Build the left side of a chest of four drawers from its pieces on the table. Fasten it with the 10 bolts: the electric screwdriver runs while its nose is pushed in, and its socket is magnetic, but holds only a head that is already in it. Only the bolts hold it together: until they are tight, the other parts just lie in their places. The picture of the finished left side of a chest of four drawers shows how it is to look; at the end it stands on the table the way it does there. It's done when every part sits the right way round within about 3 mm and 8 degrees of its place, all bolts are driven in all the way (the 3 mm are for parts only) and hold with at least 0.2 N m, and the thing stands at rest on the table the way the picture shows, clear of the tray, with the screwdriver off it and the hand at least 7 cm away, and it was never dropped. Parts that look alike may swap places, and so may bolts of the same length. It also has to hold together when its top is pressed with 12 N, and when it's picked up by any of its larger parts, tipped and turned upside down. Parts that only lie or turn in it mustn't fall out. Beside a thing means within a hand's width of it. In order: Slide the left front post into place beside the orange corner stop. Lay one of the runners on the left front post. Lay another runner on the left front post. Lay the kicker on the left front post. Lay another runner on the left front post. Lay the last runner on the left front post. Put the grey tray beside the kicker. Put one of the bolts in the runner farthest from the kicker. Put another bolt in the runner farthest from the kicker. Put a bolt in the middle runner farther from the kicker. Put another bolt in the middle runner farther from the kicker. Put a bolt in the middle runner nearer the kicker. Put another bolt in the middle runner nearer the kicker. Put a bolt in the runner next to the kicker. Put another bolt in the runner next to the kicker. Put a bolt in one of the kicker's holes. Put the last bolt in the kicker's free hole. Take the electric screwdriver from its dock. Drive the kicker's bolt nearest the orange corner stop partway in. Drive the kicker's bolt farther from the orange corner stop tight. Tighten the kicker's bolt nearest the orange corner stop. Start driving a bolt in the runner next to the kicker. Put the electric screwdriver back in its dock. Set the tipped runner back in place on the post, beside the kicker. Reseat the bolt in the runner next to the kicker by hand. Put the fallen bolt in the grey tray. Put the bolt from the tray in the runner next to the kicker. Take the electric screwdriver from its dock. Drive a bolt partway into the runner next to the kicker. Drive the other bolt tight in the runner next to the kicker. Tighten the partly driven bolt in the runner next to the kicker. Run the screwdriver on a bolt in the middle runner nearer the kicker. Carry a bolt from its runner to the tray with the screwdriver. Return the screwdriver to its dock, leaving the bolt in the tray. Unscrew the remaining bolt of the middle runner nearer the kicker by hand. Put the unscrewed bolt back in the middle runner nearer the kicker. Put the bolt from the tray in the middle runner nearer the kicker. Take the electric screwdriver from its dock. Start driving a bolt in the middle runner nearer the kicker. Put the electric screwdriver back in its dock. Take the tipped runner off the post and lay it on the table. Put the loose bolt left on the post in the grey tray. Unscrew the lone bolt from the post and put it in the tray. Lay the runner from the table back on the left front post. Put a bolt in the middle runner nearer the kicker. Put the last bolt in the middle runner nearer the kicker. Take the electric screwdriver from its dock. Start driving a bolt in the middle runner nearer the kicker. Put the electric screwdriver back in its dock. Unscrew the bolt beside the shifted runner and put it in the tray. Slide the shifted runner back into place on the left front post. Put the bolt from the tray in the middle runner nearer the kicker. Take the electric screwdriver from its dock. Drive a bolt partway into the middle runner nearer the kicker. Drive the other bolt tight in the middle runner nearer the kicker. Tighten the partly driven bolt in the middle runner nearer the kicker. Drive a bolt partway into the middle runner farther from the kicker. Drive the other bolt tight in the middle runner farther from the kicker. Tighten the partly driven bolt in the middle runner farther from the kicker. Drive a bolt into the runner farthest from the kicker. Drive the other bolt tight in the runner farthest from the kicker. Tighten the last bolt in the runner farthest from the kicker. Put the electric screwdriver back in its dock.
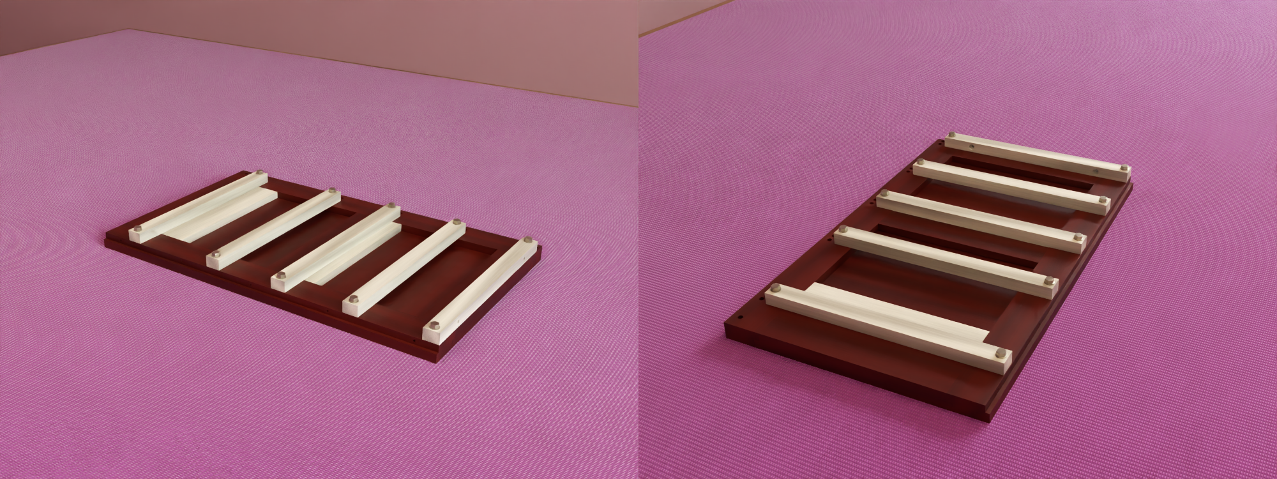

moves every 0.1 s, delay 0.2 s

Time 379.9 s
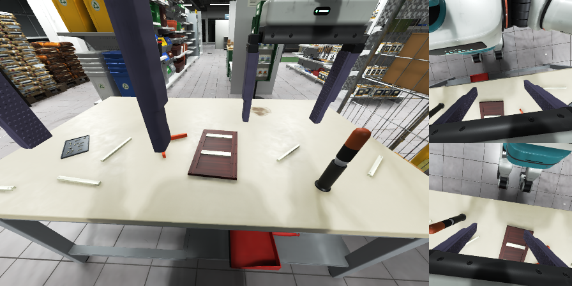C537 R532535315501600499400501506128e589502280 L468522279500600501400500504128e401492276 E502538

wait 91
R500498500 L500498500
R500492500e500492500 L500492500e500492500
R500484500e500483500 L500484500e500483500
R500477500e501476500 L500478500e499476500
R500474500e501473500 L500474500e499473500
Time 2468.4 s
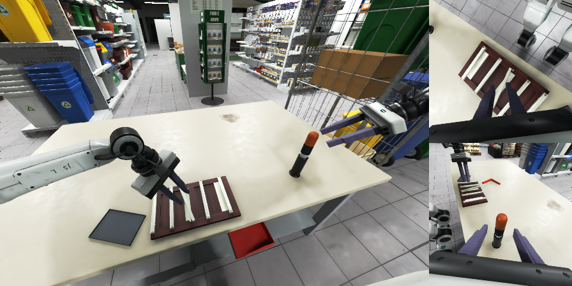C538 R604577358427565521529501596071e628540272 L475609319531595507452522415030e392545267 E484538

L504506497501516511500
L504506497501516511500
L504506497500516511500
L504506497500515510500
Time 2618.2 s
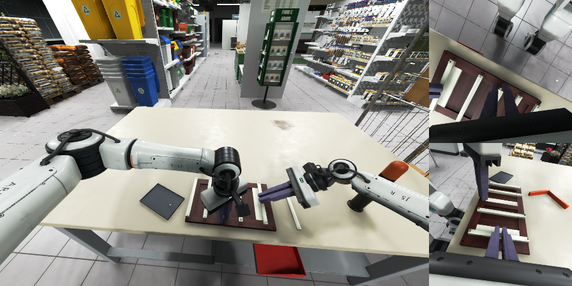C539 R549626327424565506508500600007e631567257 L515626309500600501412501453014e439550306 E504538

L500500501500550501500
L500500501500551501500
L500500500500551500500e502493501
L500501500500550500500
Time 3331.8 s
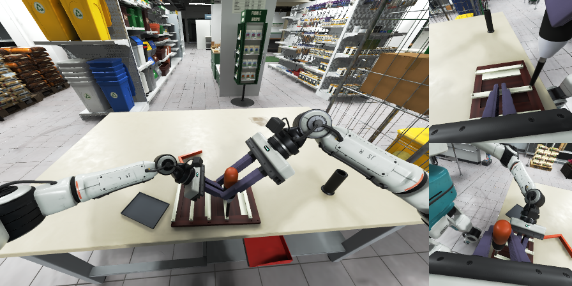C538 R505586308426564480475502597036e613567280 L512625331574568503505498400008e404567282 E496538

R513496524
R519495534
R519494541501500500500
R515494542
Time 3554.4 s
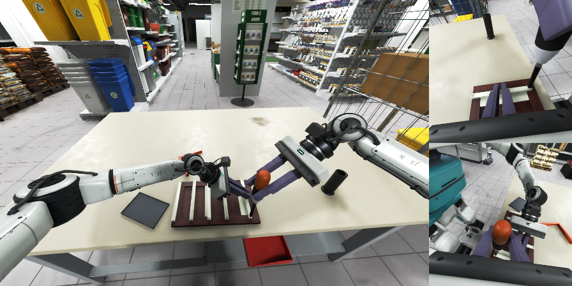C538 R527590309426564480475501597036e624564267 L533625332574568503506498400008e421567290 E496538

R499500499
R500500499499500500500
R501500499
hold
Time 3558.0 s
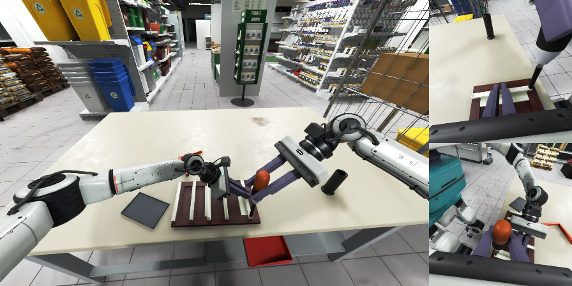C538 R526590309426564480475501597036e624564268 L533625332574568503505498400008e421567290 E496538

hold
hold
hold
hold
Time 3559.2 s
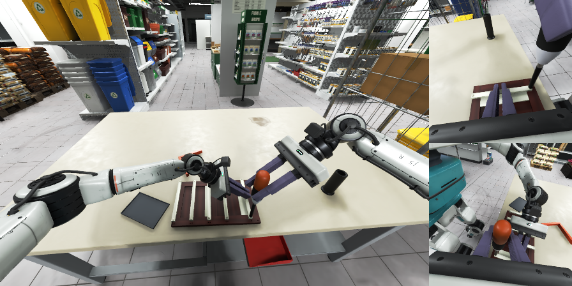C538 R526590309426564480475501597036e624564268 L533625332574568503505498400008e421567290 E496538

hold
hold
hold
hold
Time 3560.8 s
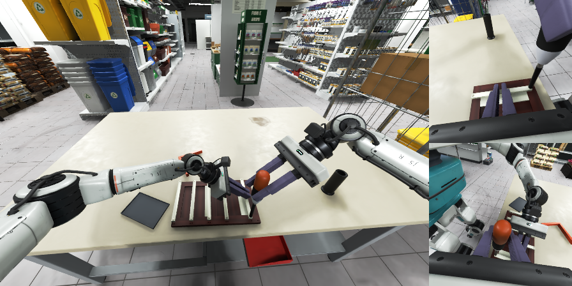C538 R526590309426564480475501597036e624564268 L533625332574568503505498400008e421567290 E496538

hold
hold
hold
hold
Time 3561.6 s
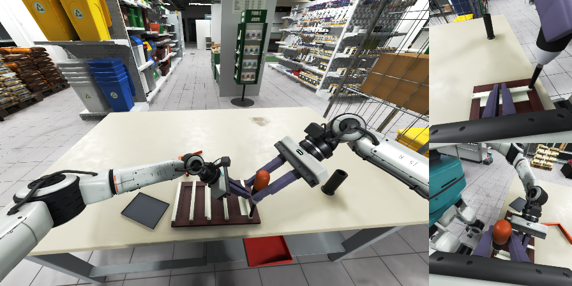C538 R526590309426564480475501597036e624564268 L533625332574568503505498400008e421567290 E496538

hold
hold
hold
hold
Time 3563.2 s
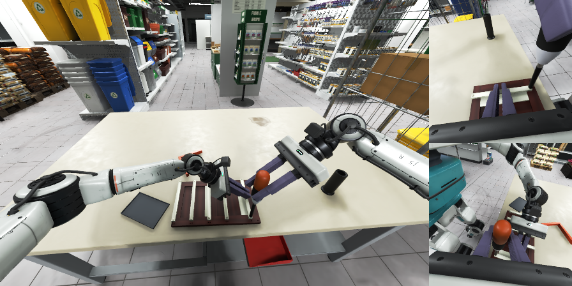C538 R526590309426564480475501597036e624564268 L533625332574568503505498400008e421567290 E496538

hold
hold
hold
hold
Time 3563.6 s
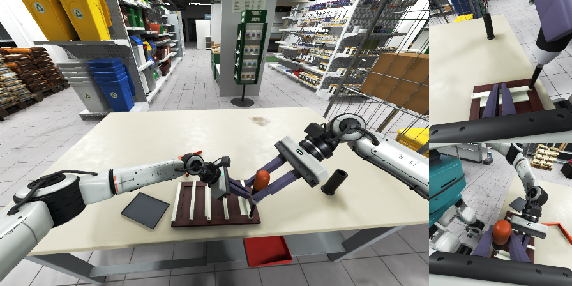C538 R526590309426564480475501597036e624564268 L533625332574568503505498400008e421567290 E496538

hold
hold
hold
hold
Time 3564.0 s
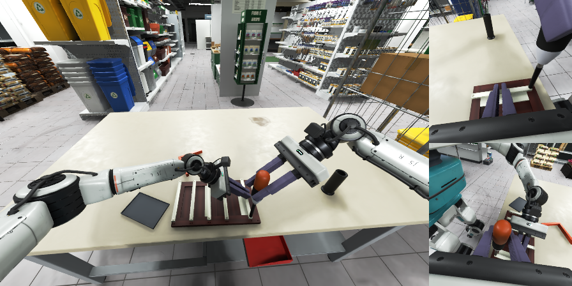C538 R526590309426564480475501597036e624564268 L533625332574568503505498400008e421567290 E496538

hold
hold
hold
hold
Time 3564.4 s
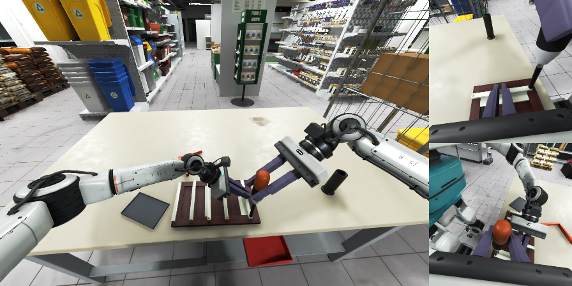C538 R526590309426564480475501597036e624564268 L533625332574568503505498400008e421567290 E496538

hold
hold
hold
hold
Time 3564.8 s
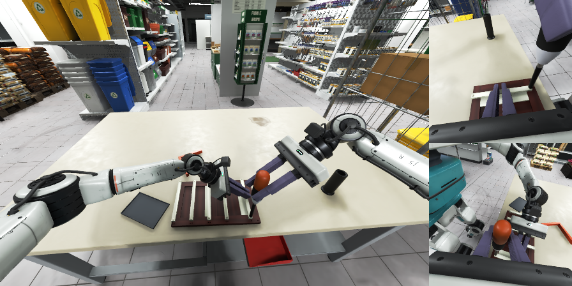C538 R526590309426564480475501597036e624564268 L533625332574568503505498400008e421567290 E496538

hold
hold
hold
R500501500
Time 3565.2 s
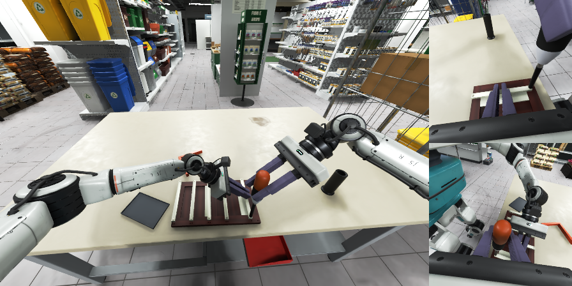C538 R526590309426564480475501597036e624564268 L533625332574568503505498400008e421567290 E496538

R501502501
R501503501
R501504500
R500504500
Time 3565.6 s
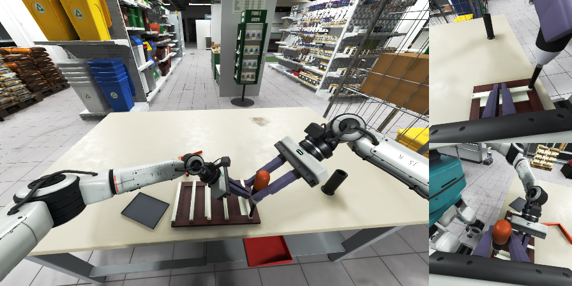C538 R526590309426564480475501597036e624564268 L533625332574568503505498400008e421567290 E496538

R500504500
R500504500
hold
R501504500
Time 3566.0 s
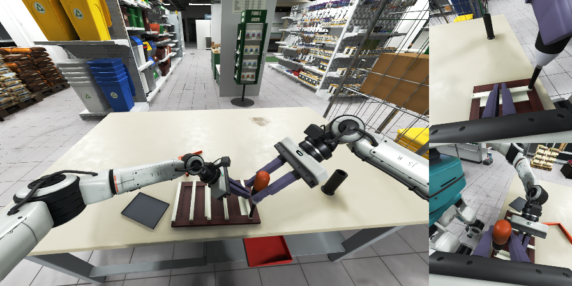C538 R526591309426564480475501597036e624564267 L533625332574568503505498400008e421567290 E496538

hold
hold
R500504500
hold
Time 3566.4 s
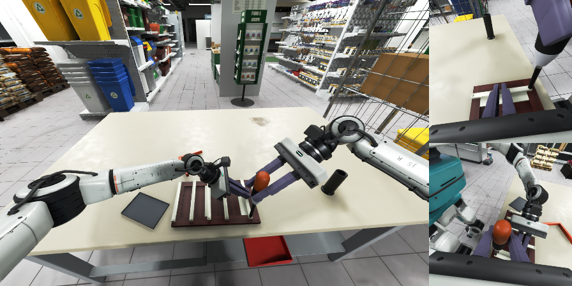C538 R526591309426564480475501597036e624565267 L533625332574568503505498400008e421567290 E496538

hold
hold
hold
R500504501500501499500
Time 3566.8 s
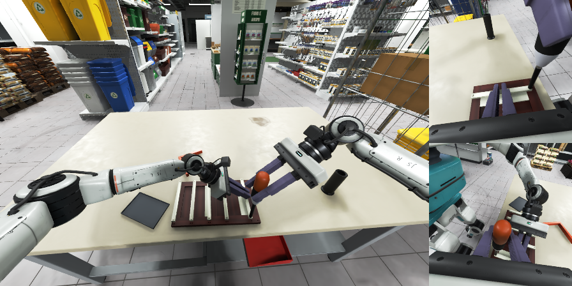C538 R526591309426564480475501597036e624565267 L533625332574568503505498400008e421567290 E496538

hold
hold
R501504500
hold
hold
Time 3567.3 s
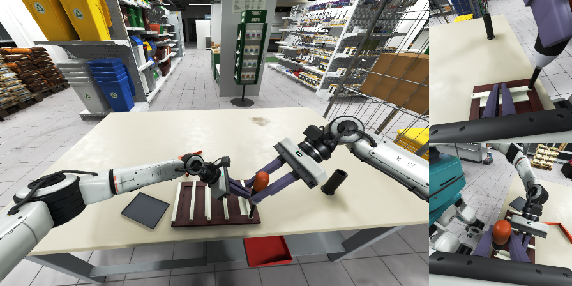C538 R526591309426564480475501597036e624565267 L533625332574568503505498400008e421567290 E496538

hold
hold
hold
hold
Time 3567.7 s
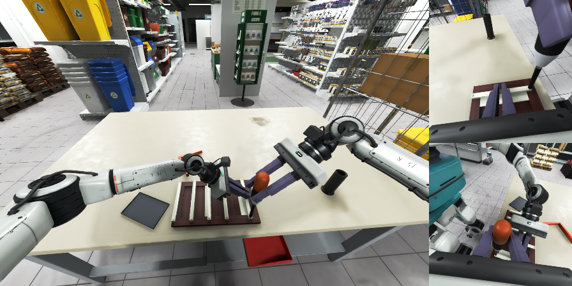C538 R526591309426564480475501597036e624565267 L533625332574568503505498400008e421567290 E496538

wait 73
R500501500 L500502500
R500499500 L500503500
R500498500
R500497500
R500496501
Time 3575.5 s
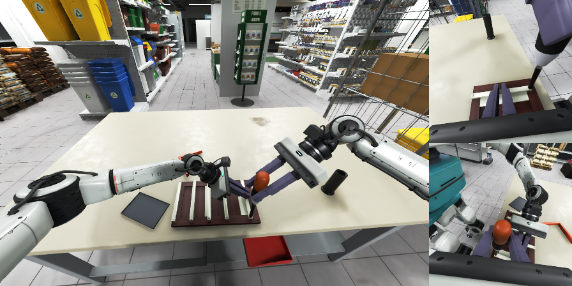C538 R526591309426564480475501597036e624564267 L533625332574568503505498400008e421567290 E496538

R500493501
R501489501
R501488500e502493501
R500487500 L500502500
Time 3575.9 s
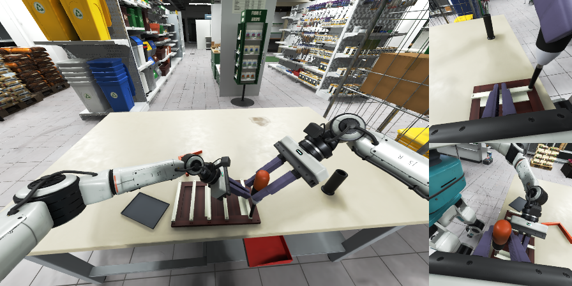C538 R526589309426564480475501597036e624564268 L533625332574567503505498400008e421567289 E496538

R500488500 L500501500
R500493500
hold
hold
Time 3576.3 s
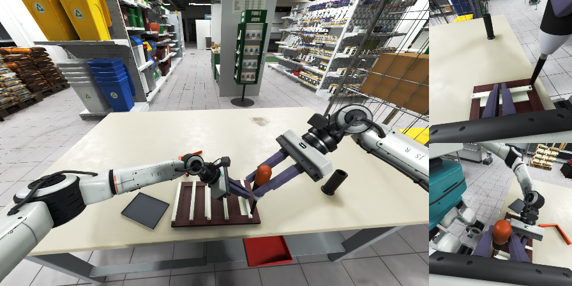C538 R526584309426565480475501597036e624562269 L533625332574568503506498400008e421567290 E496538

hold
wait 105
E492500
E473500
E454500
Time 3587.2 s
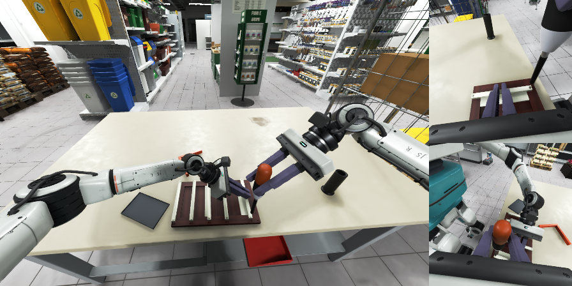C538 R526584309426564480475501597036e624562269 L533625332574568503506498400008e421567290 E496538

E451500
hold
hold
hold
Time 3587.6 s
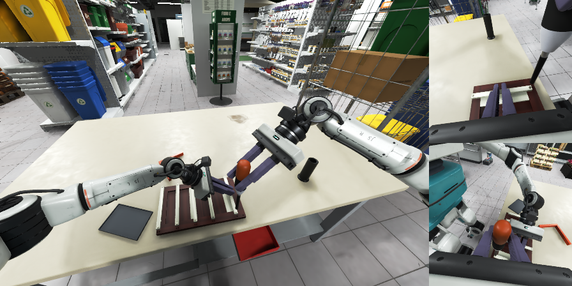C539 R516585310431564468459501591036e619563288 L519626334572568515522498403008e416569274 E486538

hold
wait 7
R502497501 L500498500
R505491503500502500500 L500490500
R513487508500504500500 L498478500
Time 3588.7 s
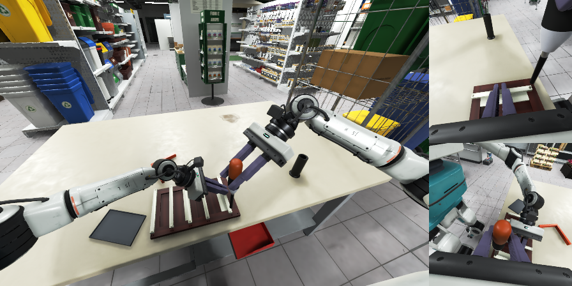C538 R507582312432564466456501590036e611560293 L509623336571568518526498403008e408566272 E484538

R526486516500507500500 L493467499
R536486523500509500500 L488462497
R540487526500510500500 L486463496
R541487526500511500500 L485469496
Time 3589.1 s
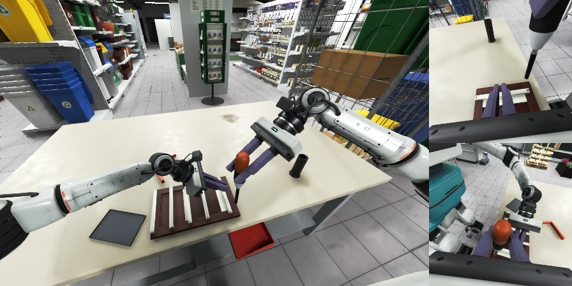C538 R513578316430564470462501592036e615557290 L508615336571568518526498403008e405561273 E484538

R541487526500511500500 L488478497
R541487526500511500500 L494486498
R541487527500511500500 L498494498
R541487527500511499500
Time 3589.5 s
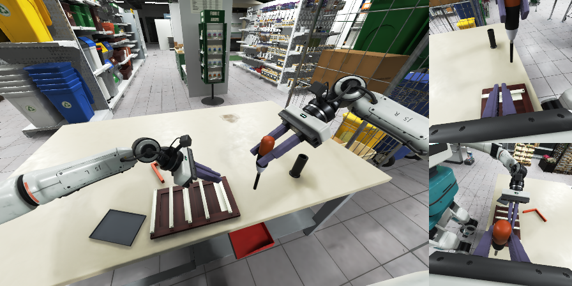C538 R531572328425564482477501597036e623550281 L502602334571568518526499403008e399554271 E484538

R541487527500511499500
R541487527500511500500
R541487527501511500500
R541487527501511500500
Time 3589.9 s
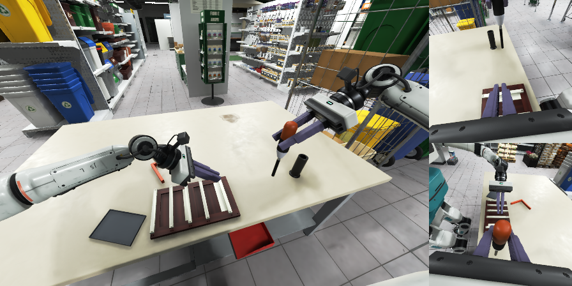C538 R549567339424564494494502600036e626546277 L501600334571568518526498403008e398553270 E484538

R542487527500511500500
R542487527500511499500
R541487528500511499500
R538489526500510500500 L500500500
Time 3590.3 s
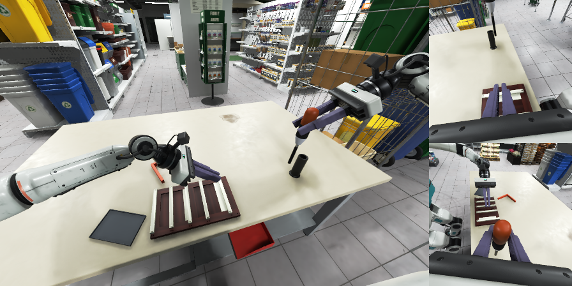C538 R567561351423564507510501599036e626544277 L501600334571568518526498403008e398553270 E484538

R532495521500509500500
R523503515500507499500
R511509508
R503510503
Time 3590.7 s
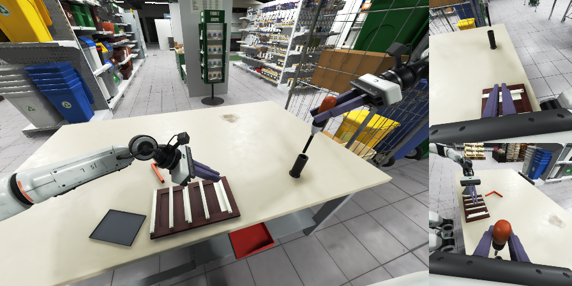C538 R584557362425564518525502597036e623544282 L501600334571568518526498403008e398553270 E484538

hold
hold
hold
hold
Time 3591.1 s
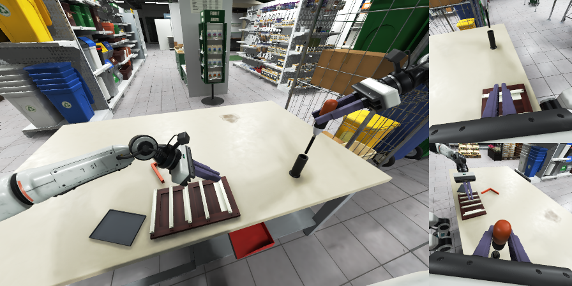C538 R587561364426564520528502596036e623545282 L501600334571568518526498403008e398553270 E484538

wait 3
R499501500
R499506500
R500513499
R500521499e507499489
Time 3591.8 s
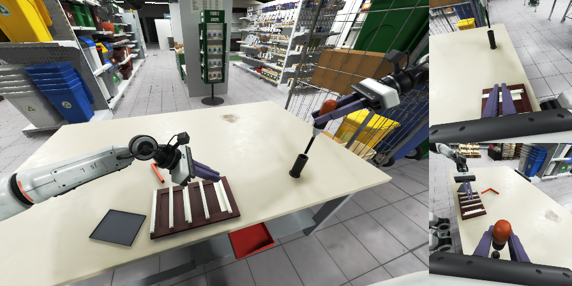C538 R587562364426564520527502596036e623545282 L501600334571568518526498403008e398553270 E484538

R501528499 Le500497500
R501531500e504503491
R501534500
R501536500
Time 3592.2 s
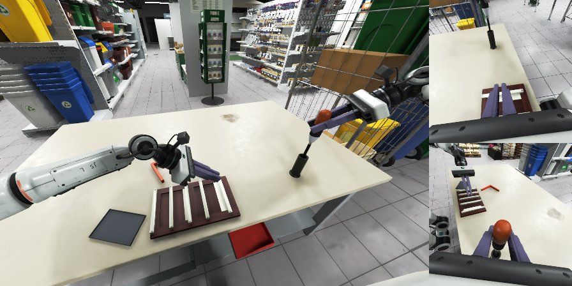C538 R587571364426564520527501596036e626544278 L501599334571568518526498403008e398553270 E484538

R501531500
R500524499
R500517499
R500511499
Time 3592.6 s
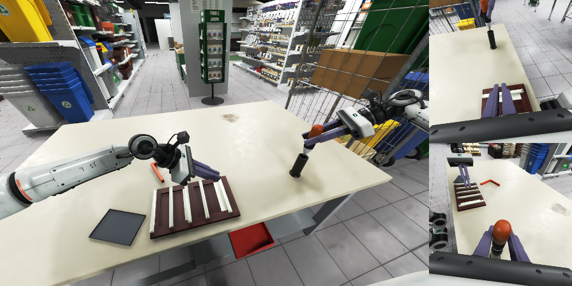C538 R589584362426564521529501596036e627545274 L503598333572568517524498403008e399551271 E484538

R500508499
R500506500
R500506500
hold
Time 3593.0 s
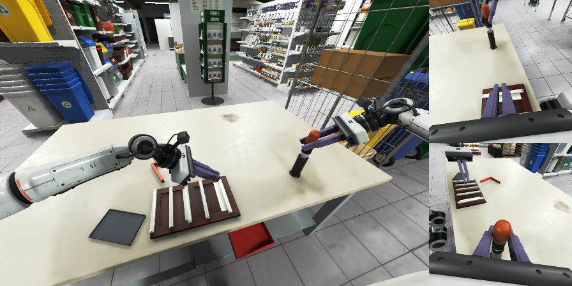C538 R589589362426564521529501596036e627546273 L503598333572568517524498403008e399551271 E484538

R500501499
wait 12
R499500499500500500535
hold
hold
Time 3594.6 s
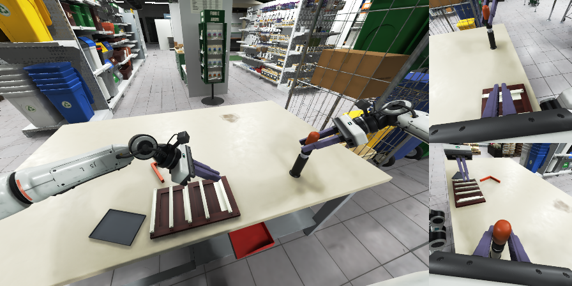C538 R589591362427564522529501596036e627546273 L503598333572568517524498403008e399551271 E484538

hold
hold
hold
hold
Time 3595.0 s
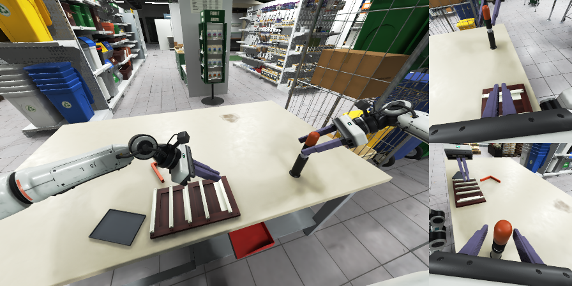C538 R589591362427565521529501596071e628546273 L503598333572568517524498403008e399551271 E484538

R505496500
R511491498
R517485495
R521481494
R523479494
